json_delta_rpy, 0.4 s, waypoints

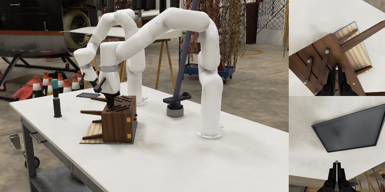R 167 -691 82, -42 -9 -91, 31 -95 -5, 2. L 456 53 184, 0 0 -100, 40 -92 0, 6. Camera 1191 1366 635, -56 -78 -27, -81 58 -2

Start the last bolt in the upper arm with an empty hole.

{"right": {"position": {"x": -0.1, "y": -0.1, "z": 0.1}, "rotation": {"roll": 0.1, "pitch": 0.1, "yaw": 0.0}, "grip": 0.00}, "left": {"position": {"x": -0.7, "y": 4.7, "z": -1.9}, "rotation": {"roll": 0.0, "pitch": -0.3, "yaw": -23.3}, "grip": 0.00}}
